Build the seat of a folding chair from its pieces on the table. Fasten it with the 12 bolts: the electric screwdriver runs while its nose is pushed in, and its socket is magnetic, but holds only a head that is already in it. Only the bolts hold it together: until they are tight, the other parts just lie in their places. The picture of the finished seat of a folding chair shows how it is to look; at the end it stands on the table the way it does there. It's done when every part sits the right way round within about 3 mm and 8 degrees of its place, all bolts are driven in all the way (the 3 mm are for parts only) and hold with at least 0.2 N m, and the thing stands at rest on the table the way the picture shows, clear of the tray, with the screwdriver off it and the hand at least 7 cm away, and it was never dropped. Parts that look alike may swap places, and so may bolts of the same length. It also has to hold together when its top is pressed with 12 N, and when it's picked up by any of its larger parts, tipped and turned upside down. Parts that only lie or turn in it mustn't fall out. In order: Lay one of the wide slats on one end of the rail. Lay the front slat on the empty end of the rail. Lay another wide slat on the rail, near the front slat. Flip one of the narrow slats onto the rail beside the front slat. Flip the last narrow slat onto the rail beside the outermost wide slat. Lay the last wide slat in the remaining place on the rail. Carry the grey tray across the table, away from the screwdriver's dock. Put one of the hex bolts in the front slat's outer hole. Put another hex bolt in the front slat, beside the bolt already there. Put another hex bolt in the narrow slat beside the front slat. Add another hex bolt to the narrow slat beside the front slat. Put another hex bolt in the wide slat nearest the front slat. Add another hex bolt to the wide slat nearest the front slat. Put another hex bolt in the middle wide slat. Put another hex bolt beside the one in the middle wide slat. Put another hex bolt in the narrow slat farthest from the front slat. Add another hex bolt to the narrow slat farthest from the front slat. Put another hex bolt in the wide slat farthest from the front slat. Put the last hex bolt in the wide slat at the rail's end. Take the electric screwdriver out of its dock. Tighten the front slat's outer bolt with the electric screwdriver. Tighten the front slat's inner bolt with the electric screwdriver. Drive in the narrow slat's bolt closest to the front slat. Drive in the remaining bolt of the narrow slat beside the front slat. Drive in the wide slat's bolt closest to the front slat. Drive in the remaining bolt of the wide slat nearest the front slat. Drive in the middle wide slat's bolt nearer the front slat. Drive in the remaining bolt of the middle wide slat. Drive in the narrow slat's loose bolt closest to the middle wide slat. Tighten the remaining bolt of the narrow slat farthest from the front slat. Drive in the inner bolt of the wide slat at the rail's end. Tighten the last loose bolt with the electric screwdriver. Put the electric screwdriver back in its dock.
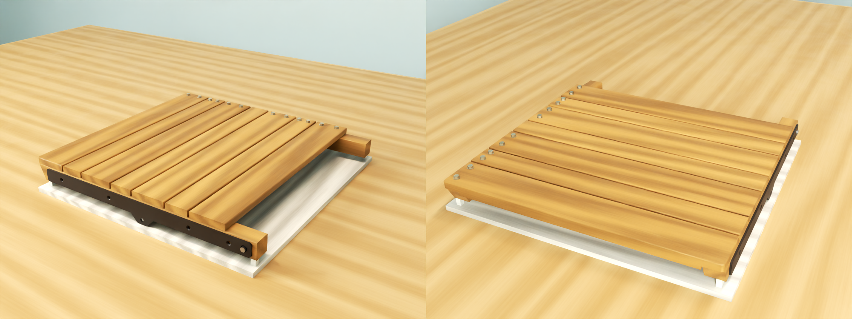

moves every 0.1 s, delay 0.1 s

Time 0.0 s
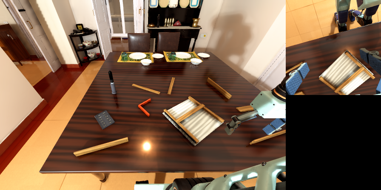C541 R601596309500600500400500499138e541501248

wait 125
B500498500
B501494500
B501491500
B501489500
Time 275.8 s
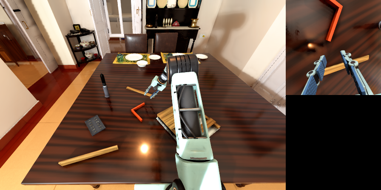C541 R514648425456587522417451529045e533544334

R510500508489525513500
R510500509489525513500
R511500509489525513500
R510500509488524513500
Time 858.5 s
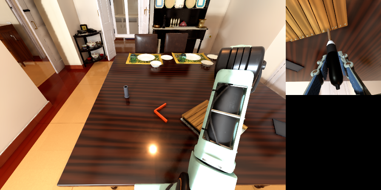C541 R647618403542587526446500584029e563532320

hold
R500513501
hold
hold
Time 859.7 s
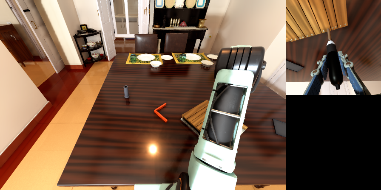C541 R647618403542587526446500584029e563533320

hold
hold
hold
hold
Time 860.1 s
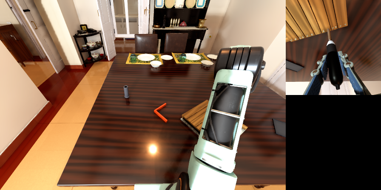C541 R647618403542587526446501584029e563533320

hold
R501513500
hold
hold
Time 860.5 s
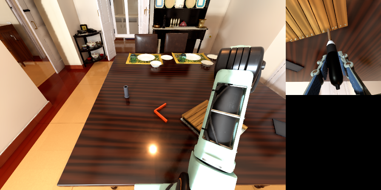C540 R647618403542587526446500584029e564533320

hold
hold
hold
R500513501
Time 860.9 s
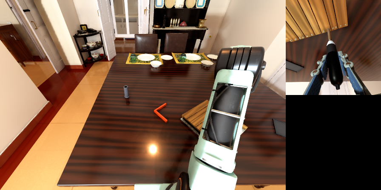C541 R647619403542587526446500584029e564533320

hold
hold
R501513500500501501500
hold
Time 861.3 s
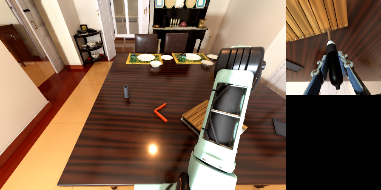C540 R647619403542587526446501584029e564533320

hold
hold
hold
hold
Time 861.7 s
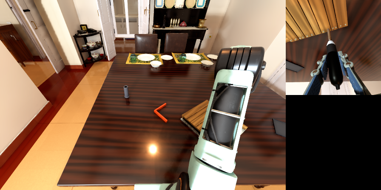C540 R647619403542587526447500585029e564533320

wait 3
R500512501
R500506501
R500499500
R500492500
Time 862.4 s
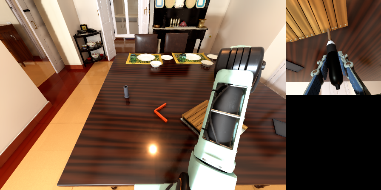C541 R646619403542587526447501585029e563533320

R501489499
R503488495
R506493490
R507499489
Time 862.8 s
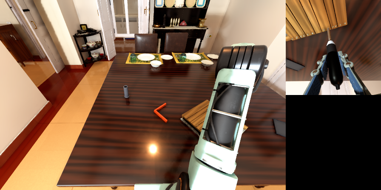C541 R647615401541587525447500585029e563531318

R505501492
R502501495
R501501498
hold
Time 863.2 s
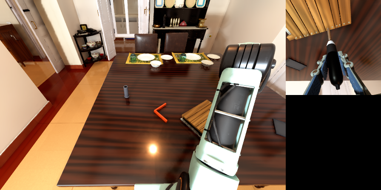C541 R649615398541587526447500585029e564530317

hold
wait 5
R500499499
hold
hold
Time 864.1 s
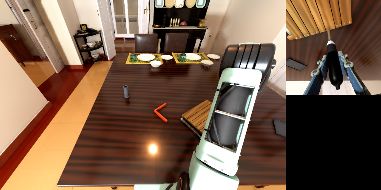C541 R649615398541587526447500585029e564530316

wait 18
R500500500
R500501500
R500503500
R499507499
R499511499
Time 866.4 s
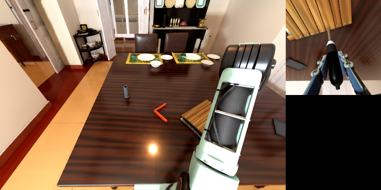C541 R649616398541587526447500585029e564530317

R500511500
R500511500
R499509500
R499510500
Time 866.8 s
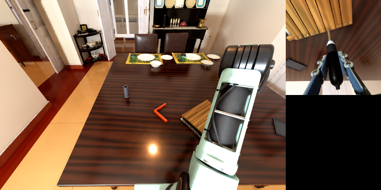C541 R649617398542587526447500585029e564530317

R499511500
R499512500
R499513500
hold
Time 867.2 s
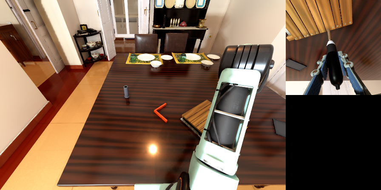C541 R649617399542587526447500585029e564530318

R500513500
hold
hold
R499514500
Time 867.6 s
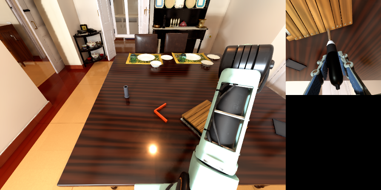C541 R650617399542587526447500585029e565530318

hold
hold
R500513500
hold
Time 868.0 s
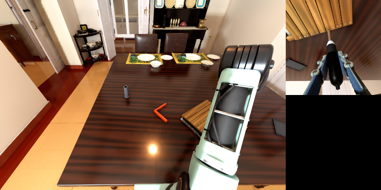C541 R649617399542587526447500585029e564530318

hold
R499513500
R499514500
hold
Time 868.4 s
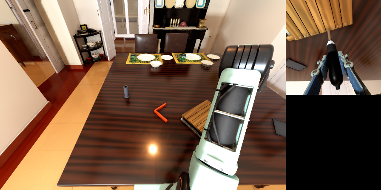C541 R649618399542587526447500585029e564530318

hold
hold
hold
hold
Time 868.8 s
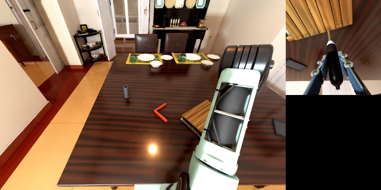C541 R649618399542587526447500585029e564530318

hold
R500514500
hold
hold
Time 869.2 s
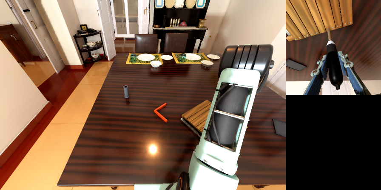C541 R650618399542587526447500585029e565531318

hold
hold
hold
hold
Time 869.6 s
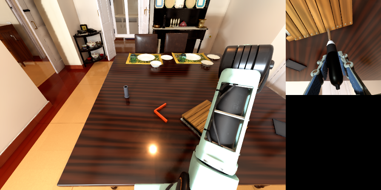C541 R650618399542587526447500585029e565531318

hold
R499514500
hold
hold
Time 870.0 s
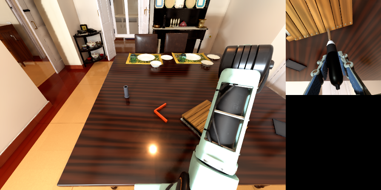C540 R650618399542587526447500585029e564531318

hold
hold
hold
hold
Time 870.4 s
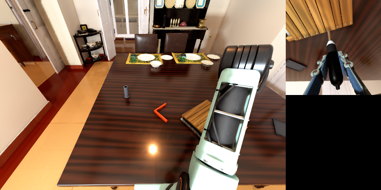C541 R649618399542587526447500585029e564531318

hold
hold
R500513500
R500514500
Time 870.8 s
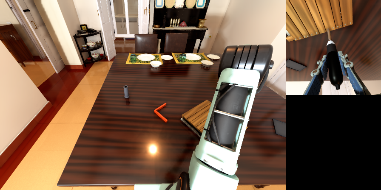C541 R649618399542587526447500585029e565531318

hold
hold
hold
hold
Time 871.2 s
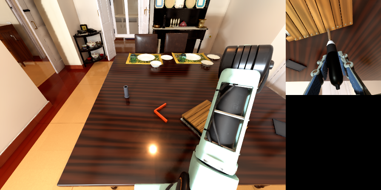C541 R650618399542587526447500585029e565531318

hold
hold
hold
hold
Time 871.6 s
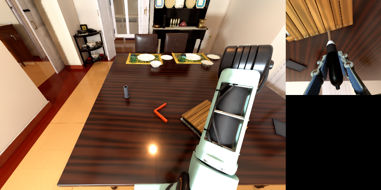C541 R650619399542587526446500584029e565531318

hold
hold
hold
hold
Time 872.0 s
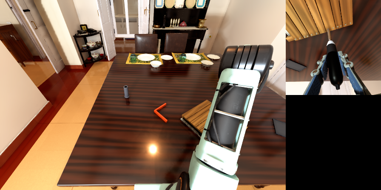C541 R650619399542587526447500585029e565531318

Re498504505
hold
hold
hold
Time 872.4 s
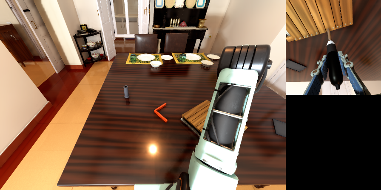C541 R650619399542587526447500585029e564531319

hold
hold
hold
hold
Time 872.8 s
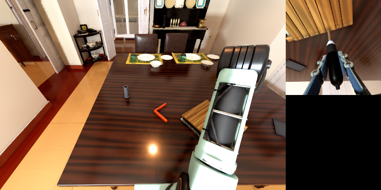C541 R650619399542587526447500585029e564531319

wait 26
R499510500
R499502500
R500494500
R500489499
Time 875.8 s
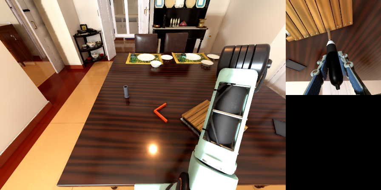C541 R649618398542587526447500585029e563530318

R502488496
R507490488
R511498483
R514500479
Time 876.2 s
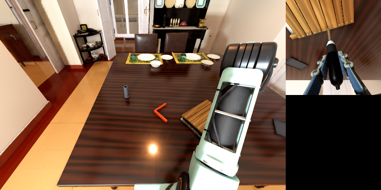C541 R652615394541587526447500585029e564528315

R513499479
R510501484
R505502491
R502501496
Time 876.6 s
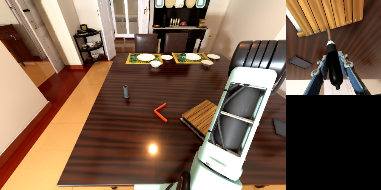C541 R656615387541587526447500585029e566526312

hold
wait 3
R500499499
hold
hold
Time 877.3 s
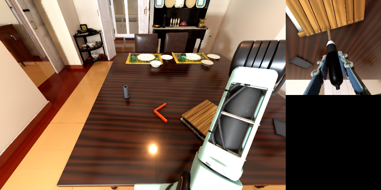C541 R657615387541587526447500585029e567526311

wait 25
R500500500
R499502500
R499504500
R499507499
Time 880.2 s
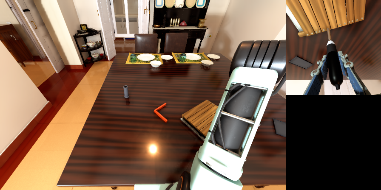C541 R657616387542587526447500585029e566526311

R500511500
R500512500
hold
R500509500
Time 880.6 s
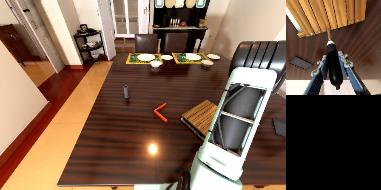C541 R657617387542587526447500585029e567527312

R500510500
R500511500
hold
R499512500
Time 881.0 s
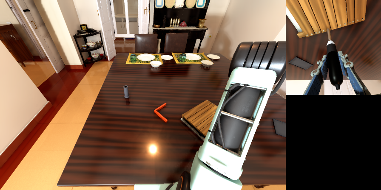C541 R657617387542587526447500585029e567527312

hold
R500513500
hold
hold
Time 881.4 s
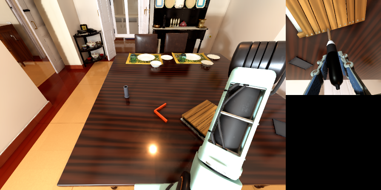C541 R657617387542587526447500585029e567527313

hold
hold
R500513500
hold
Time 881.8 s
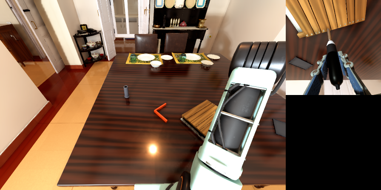C541 R657618387542587526447500585029e567527313

hold
R500513500
hold
hold
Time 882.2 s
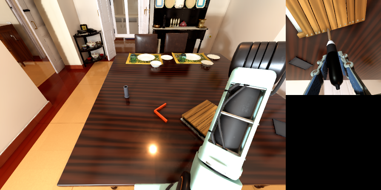C541 R657618387542587526447500585029e568527313

R500513500
hold
R500514500
hold
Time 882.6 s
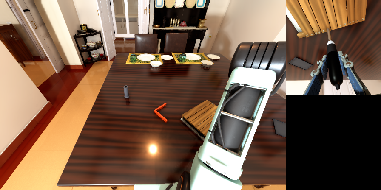C541 R657618387542587526447500585029e568527313

hold
R500513500
hold
hold
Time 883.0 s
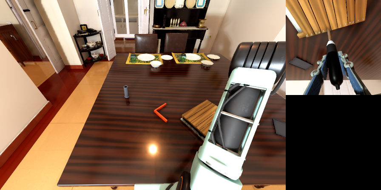C541 R657618387542587526447500585029e568527313

R500513500
hold
R500513500
hold
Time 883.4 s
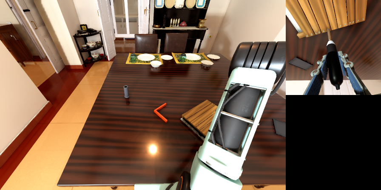C541 R657618387542587526447500585029e568527313

R500514500
hold
R500513500
hold
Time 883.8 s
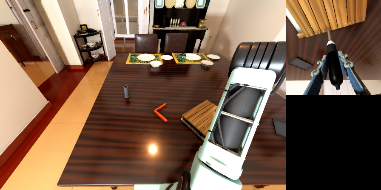C541 R657618387542587526447500585029e568527313

R500513500
hold
R500513500
hold
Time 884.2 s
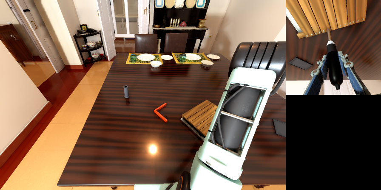C541 R657618387542587526447500585029e567527313

R500513500
R500514500
hold
R500513500
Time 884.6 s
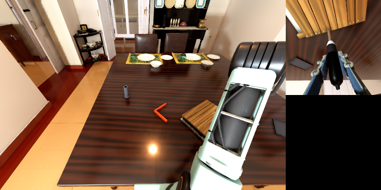C541 R657618387542587526447500585029e568527313

hold
R500513500
hold
R500514500
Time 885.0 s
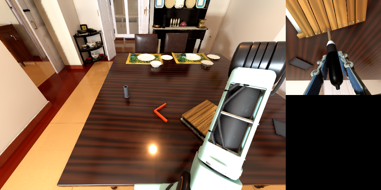C541 R657619387542587526447500585029e567527313

hold
hold
hold
R500513500
